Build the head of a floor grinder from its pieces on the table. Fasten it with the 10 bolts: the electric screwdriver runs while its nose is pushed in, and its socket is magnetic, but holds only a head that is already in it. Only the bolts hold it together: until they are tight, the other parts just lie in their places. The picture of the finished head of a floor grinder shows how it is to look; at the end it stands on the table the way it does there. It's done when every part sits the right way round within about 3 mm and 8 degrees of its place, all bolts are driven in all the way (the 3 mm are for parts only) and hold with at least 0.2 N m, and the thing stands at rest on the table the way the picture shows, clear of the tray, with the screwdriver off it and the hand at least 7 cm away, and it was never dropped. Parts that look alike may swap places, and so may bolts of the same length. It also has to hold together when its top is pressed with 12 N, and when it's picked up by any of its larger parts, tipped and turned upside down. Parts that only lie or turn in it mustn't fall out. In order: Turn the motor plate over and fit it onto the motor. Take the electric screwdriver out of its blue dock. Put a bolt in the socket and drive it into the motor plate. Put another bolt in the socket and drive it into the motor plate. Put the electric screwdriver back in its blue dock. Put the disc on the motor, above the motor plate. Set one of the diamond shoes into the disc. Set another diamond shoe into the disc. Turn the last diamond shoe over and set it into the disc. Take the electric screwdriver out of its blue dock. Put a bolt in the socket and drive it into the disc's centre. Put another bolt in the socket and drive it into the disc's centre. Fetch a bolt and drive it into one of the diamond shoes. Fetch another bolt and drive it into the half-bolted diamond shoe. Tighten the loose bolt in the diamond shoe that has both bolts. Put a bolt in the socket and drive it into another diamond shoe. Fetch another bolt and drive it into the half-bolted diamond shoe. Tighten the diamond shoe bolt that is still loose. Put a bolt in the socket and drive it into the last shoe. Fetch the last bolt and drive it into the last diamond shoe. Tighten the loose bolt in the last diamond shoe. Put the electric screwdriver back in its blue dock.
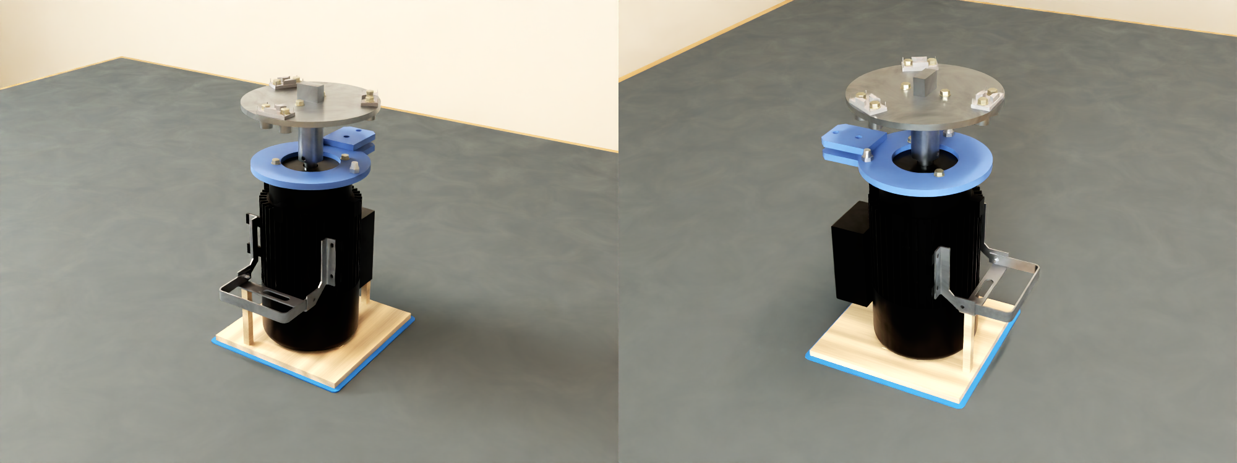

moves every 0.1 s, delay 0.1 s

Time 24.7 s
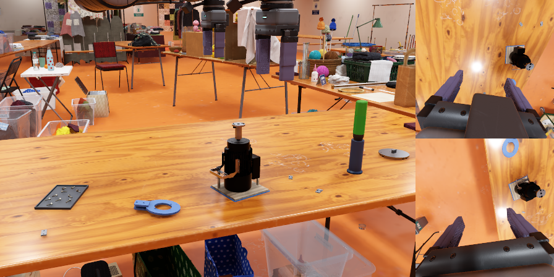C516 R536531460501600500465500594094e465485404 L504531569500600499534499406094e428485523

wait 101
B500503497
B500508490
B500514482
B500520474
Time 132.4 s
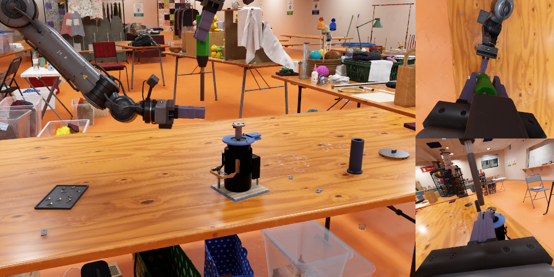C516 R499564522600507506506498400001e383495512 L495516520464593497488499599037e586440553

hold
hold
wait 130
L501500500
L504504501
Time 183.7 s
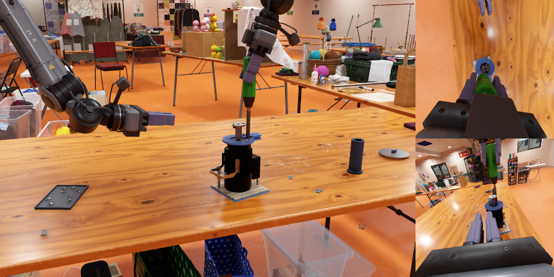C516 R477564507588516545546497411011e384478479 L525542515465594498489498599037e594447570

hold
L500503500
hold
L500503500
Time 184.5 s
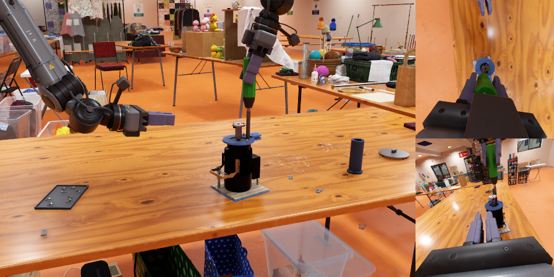C516 R477564507588516545546497411011e384478479 L525543515465594498489498599037e594447570

hold
hold
hold
hold
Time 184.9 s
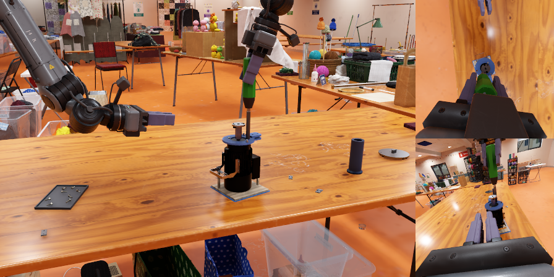C516 R477564507588516545546497411011e384478479 L525543515465594497489498599037e594447570

hold
hold
hold
hold
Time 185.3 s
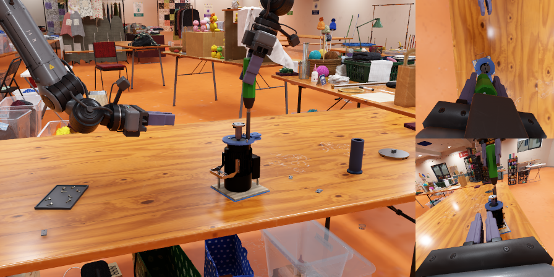C516 R477564507588516545546497411011e384478479 L526543515465594497487498599037e594447570

hold
hold
hold
hold
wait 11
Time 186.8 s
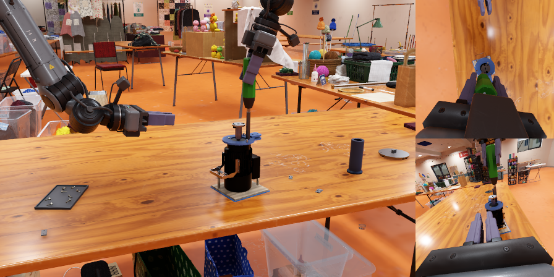C516 R477564507588516545546497411011e384478479 L525543515466594497489499599037e594447570

hold
hold
hold
hold
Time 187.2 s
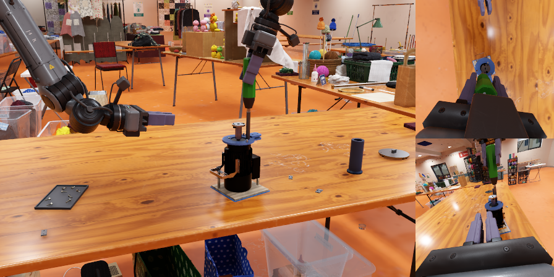C516 R477564507588516545546497411011e384478479 L525543515466594497489499599037e594447570

hold
hold
hold
hold
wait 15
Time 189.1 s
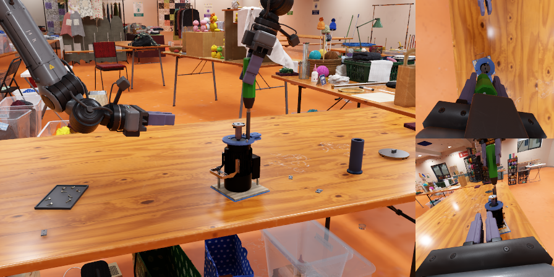C516 R477564507588516545546497411011e384478479 L525543515466594497489499599037e594447570

hold
hold
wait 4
L500499500
L500496500
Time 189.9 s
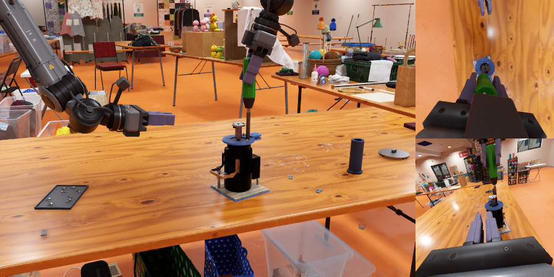C516 R477564507588516545546497411011e384478479 L525543515466594497489499599037e594447570

L500493501
L500489500
L501483499
L503479499
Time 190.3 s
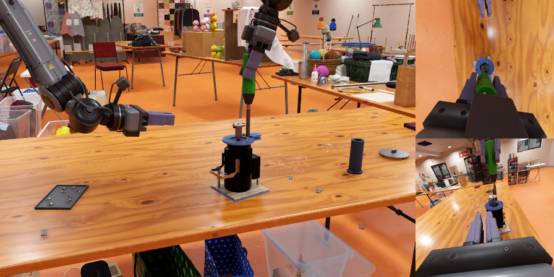C516 R477564507588516545546497411011e384478479 L525539515466594497488499599037e594446570

L505472500
L509470501
L518479505500498500500
L529492510501495499500e511488525
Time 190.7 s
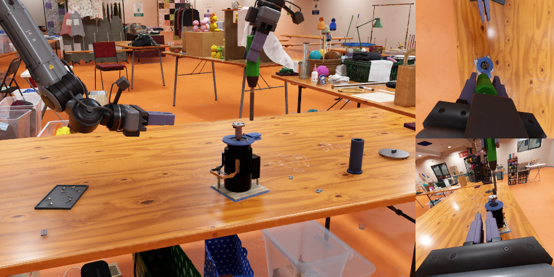C516 R477564507588516545546497411011e384478479 L529528516466594497488499599037e597440572

L539501514501489499500
L546505516500484498500
L548507519501483498500
L548506519501482498500
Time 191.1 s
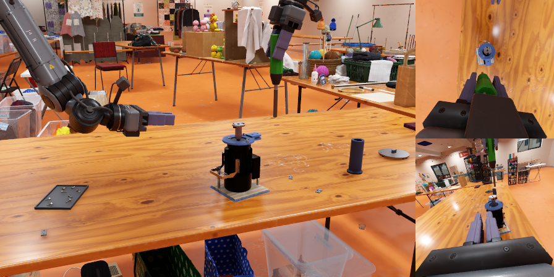C516 R477564507588516545546497411011e385477480 L547529523469595492470498595037e602437588

L549506517500482498500e504492541
L549506518500482499500
L548506517500482499500
L548507517499482499500
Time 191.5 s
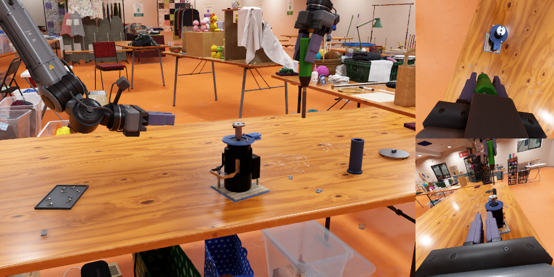C516 R477564507588516545546497411011e384478479 L569532531474595484444499583037e603434606

L548507518499482500500
L549506518499482500500
L549505518499482500500e496493522
L549505518499482501500
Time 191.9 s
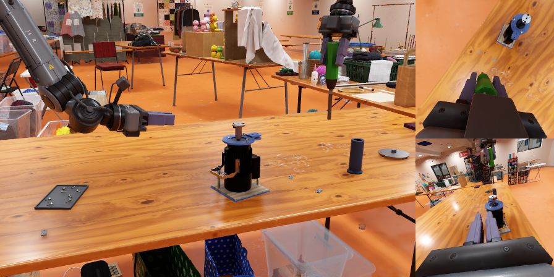C516 R477564507588516545546497411011e384478479 L591535539480595476423500564037e602432620

L548506518498482501500
L545509518499484501500
L538515514499489501500
L527523509499495500500
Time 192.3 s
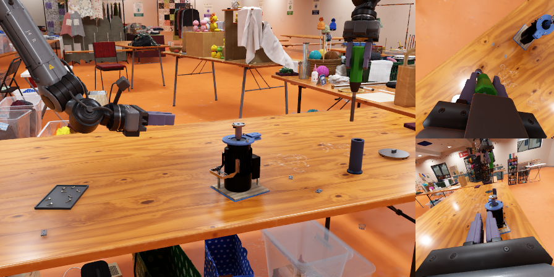C516 R477564507588516545546497411011e384478479 L612539547484594470410499543037e600431627

L513533505500498500500
L504540502
L500543501
L500542501e500520479
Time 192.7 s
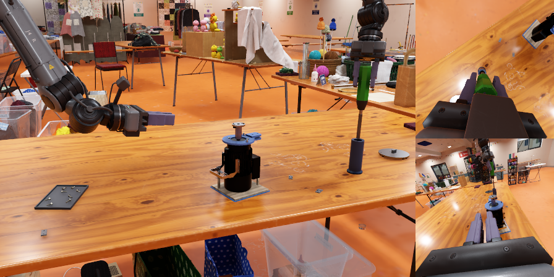C516 R477564507588516545546497411011e384478479 L617555549485594469408498540037e601436622

L500538501
L500530499
L499521500
L500511500
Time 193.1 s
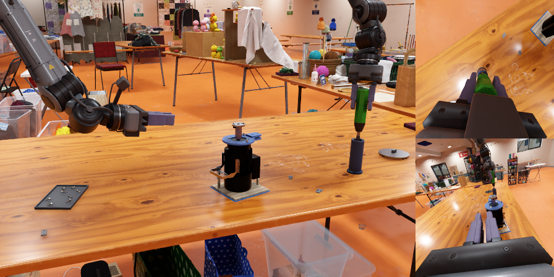C516 R477564507588516545546497411011e384478479 L617571549485594469408499540037e600446614

L501504500
hold
hold
hold
hold
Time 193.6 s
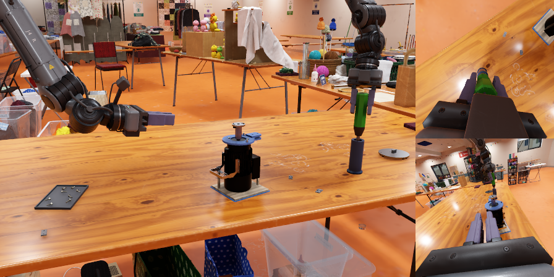C516 R477564507588516545546497411011e384478479 L617573549485594469408499540037e599448612

hold
L500499500
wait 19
L501501500
L501504500
L500506501
L501507501
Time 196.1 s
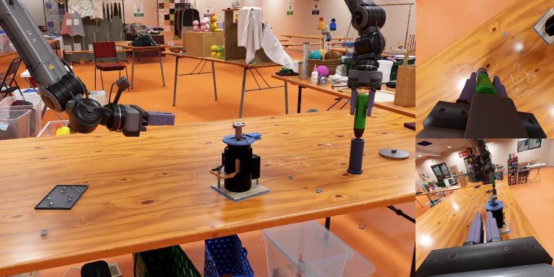C516 R477564507588516545546497411011e384478479 L617575549485594469409499540037e599449611

L501507500
L500506499
L500505500
L500505501
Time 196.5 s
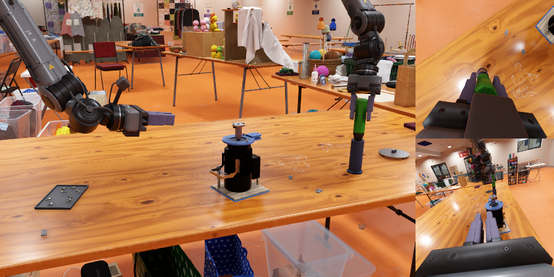C516 R477564507588516545546497411011e384478479 L617578549485594469408499540037e598451610

hold
L500500500
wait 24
R500498500 L500501500500500500521
R500495500
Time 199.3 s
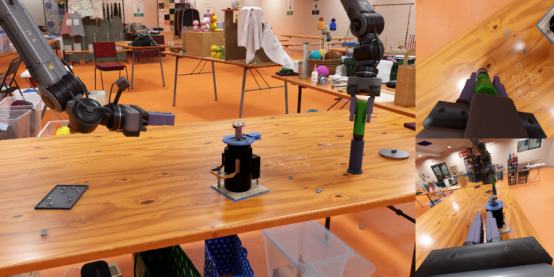C516 R477564507588516545546497411011e384478479 L617579549485594469408499540037e598452609

R500490500
R500481500
R499473500
R499466500
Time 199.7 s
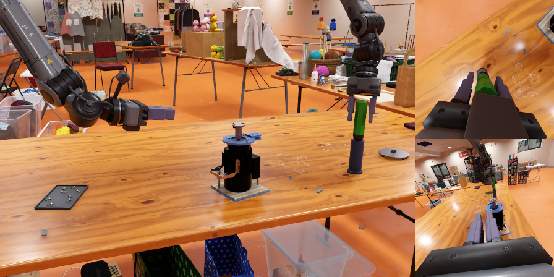C516 R478559507588516545546497411011e382474477 L617579549485594469408499540055e598452609

R500464500 L500498500
R500468501 L501494502
R500475501 L502488504
R500483500 L504480508
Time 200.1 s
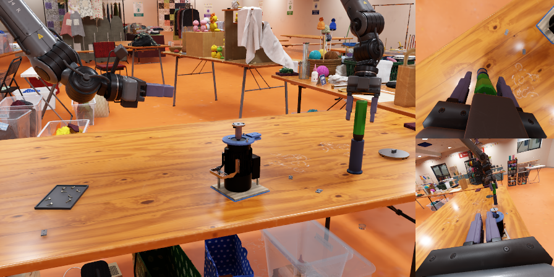C516 R477545507588516545546497411011e375464474 L617578549485594469408499540058e598451610

R500490500 L505471510
L506464512
L506461516e502471526
L504463522
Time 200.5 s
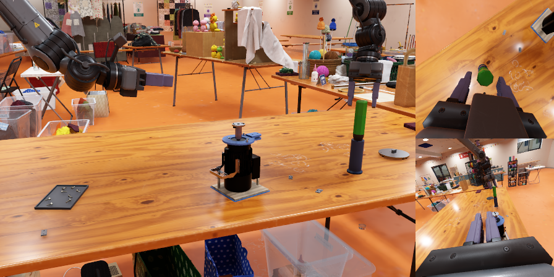C516 R477539507588516545546497411011e372461473 L619566553485594469408499540058e600443618

L501468526
L499476526
L498483521
L499489514
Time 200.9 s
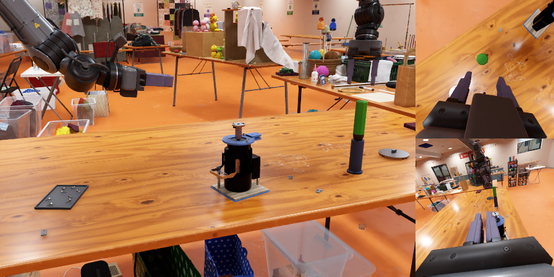C516 R477540507588516545546497411011e373461473 L620552564485594469408499540058e598432632

L499494508
L499498504
hold
L500500500
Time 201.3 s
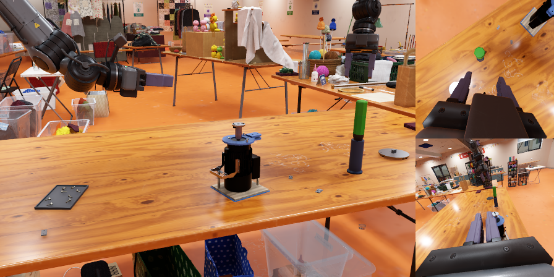C516 R477540507588516545546497411011e373461473 L620548568485594469408499540058e597430636

hold
hold
R500503500 L500503500
R500508500 L500508500e500507499
R500513500e500513499 L500513500e500513500
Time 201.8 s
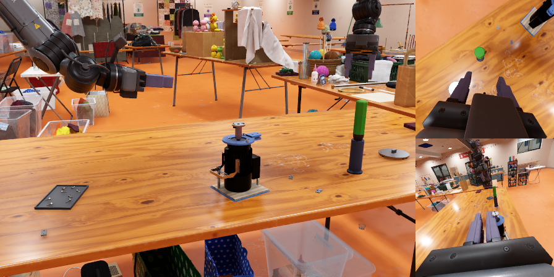C516 R477541507588516545546497411011e373461473 L620549568485594469408499540058e597430636

R500517500e499517498 L500517500e500518501
R500520500e499521499 L500520499e500522501
R500524500e499524500 L500524500e500525501
R500528501e500528500 L500528500e500528500
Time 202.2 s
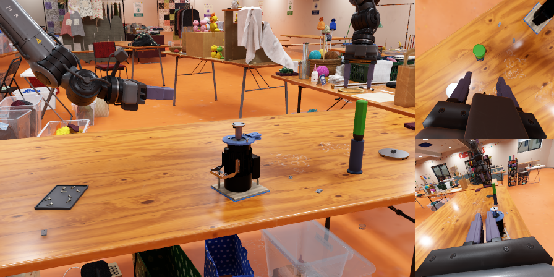C516 R477549507588516545546497411011e373469473 L620558568485594469408499540058e597438636

R500530500e499531499 L500531501e500531501
R500533500e498534498 L500533500e500533501
R500535500e497537497 L500535501e501535501
R500536500e496539495 L500535500e502535502
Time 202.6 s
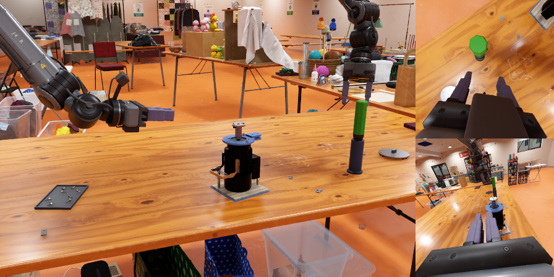C516 R477564507588516545546497411011e374482474 L619572568485594469408499540058e596451635

R500536500e494541493 L501536500e502536502
R500535500e492542490 L501535500e503535503
R500535500e490543488 L500535499e504534504
R500533499e488543486 L500533500e505533505
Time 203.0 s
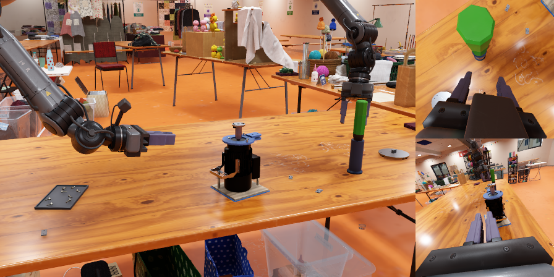C516 R477580507588516545546497411011e376496476 L620588568485594469408499540058e595468635

R500530500e487543484 L499530500e506531506
R500527500e485541482 L500527500e508527507
R501524500e484539481 L501524499e508524507
R500521500e484535480 L500520499e509521507
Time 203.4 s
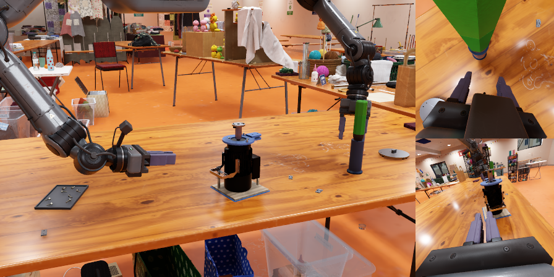C516 R477593507588516545546497411011e377509478 L619601569485594469408499540058e595481634

R500516500e484531480 L500516500e509516508
R500511500e484526481 L500511500e508511507
R500506500e485520482 L501506500e508507507
Re487514484 Le506503506
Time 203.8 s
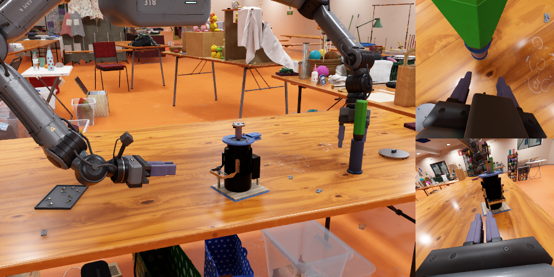C516 R477599507588516545546497411011e376517477 L620608568485594469408499540058e595489635

Re490510487 Le505500504
R500500500e493507491
Le502500501
hold
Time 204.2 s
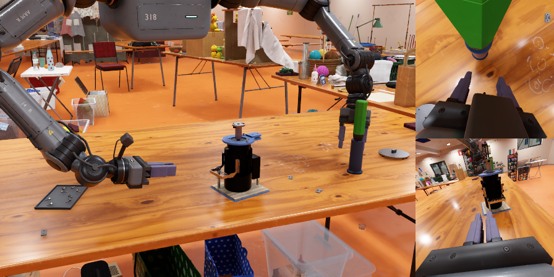C516 R477599507588516545546497411011e373520473 L620608568485594469408499540058e596490636

hold
L499502500
hold
hold
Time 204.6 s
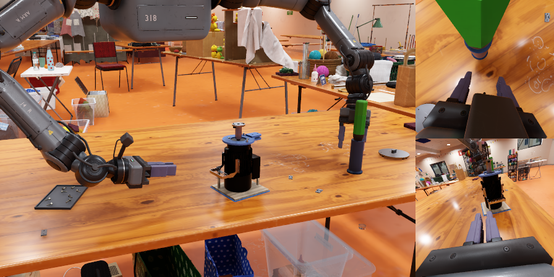C516 R477599507588516545546497411011e373520473 L620608568485594469408499540058e597489636

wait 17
L501500500
L505500498
L510500495499502499497
L519500491498505498507
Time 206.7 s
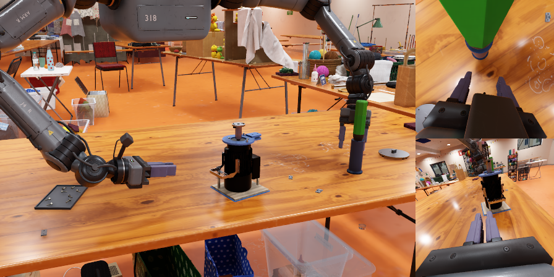C516 R477599507588516545546497411011e373520473 L620608568485594469408499540058e597489635

L527500489498508497490
L534499487496511496500
L538498489495513495500
L538497493495514494500e507504477
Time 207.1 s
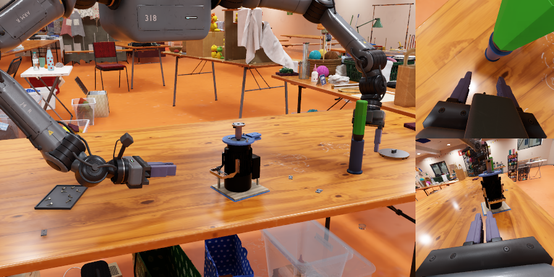C516 R477599507588516545546497411011e373520473 L632608563485593467414505551058e599493628

L534497497496513494500
L530496502497511495500
L525497507499509496490
L522498511504506495500
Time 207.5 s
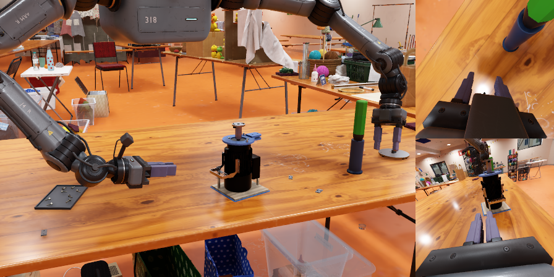C516 R477599507588516545546497411011e373520473 L647606562485592464427515567048e602495619

L521497515508504494495
L520496521511504494500
L520496527514505494495
L518495531515506493500
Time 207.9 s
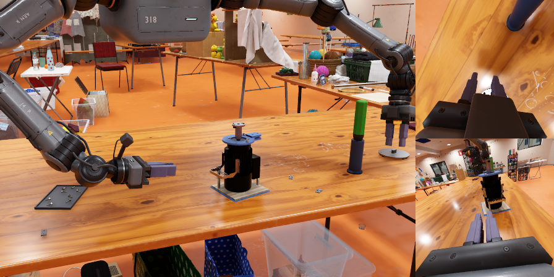C516 R477599507588516545546497411011e373521473 L657605569490596474434513574033e603494613

L515495534514506494497
L512499533513505495500
L509505528510504496500
L506514519505502498500
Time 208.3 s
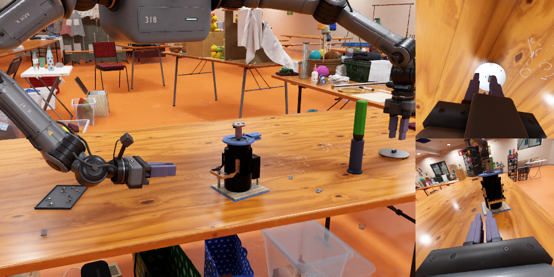C516 R477599507588516545546497411011e373521473 L664603583498600496441502581025e603493610

L504520513
L502517506
L501511502
hold
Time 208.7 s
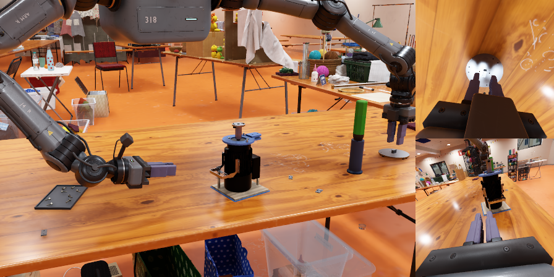C516 R477599507588516545546497411011e373521473 L666610589499600500443499582025e603498606

hold
hold
hold
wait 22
L500502500
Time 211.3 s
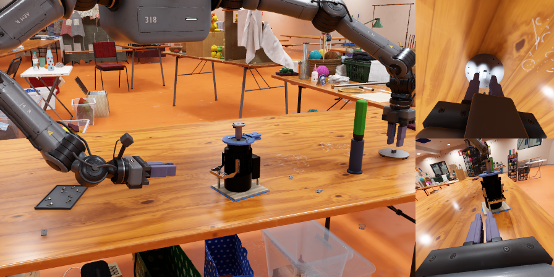C516 R477599507588516545546497411011e373521473 L666611590500600500443500582025e602499606

L500505500
L500508500
L500511500
L499511500
